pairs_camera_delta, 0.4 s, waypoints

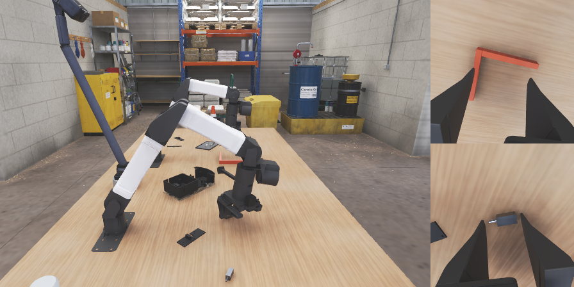R 40 229 878, -14 93 35, 80 -11 59, 50. L 27 -11 1364, -7 95 30, -3 -30 95, 75. Camera 498, -1 -96 -30

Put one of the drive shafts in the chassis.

R: position x=-2 y=+4 z=+1 rotation rx=-0.1 ry=-0.1 rz=-0.2 | L: position x=+0 y=+0 z=-1 rotation rx=+0.0 ry=+0.1 rz=+0.0
